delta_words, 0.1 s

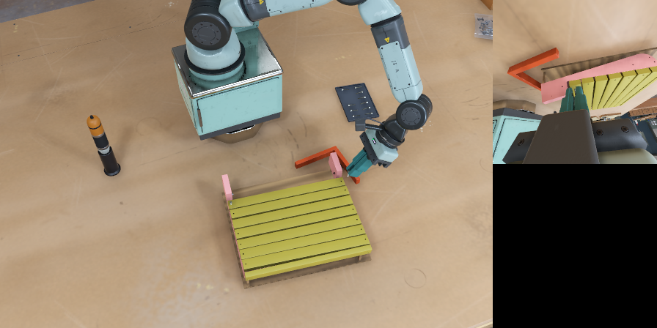R 223 1119 852, -55 83 -12, 22 1 -98, 6. Camera 1219, -4 78 62, 100 5 0

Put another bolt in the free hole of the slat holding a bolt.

R left 2 down 1 close 2
